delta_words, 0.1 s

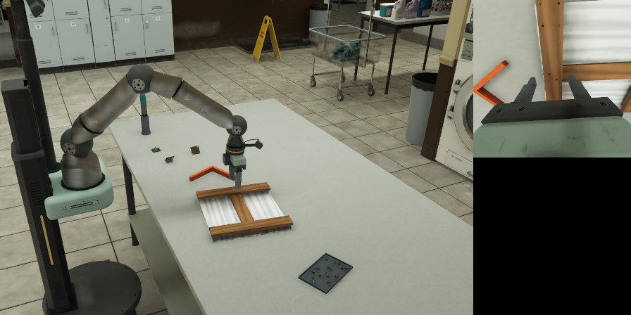R -3 856 1490, -2 100 -1, 30 0 -96, 66. Base. Camera 919, 0 45 89, 100 0 0

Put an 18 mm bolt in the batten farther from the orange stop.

R right 25 up 25 away 11 tipnear 2 ccw 9 tipleft 6 open 26
